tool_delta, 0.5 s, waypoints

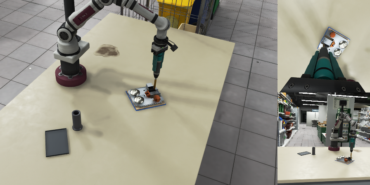R 156 889 1272, 0 100 0, -72 0 -70, 33. Camera 1820, 4 64 77, 100 -7 0

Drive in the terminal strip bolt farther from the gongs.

R500500501500500501515
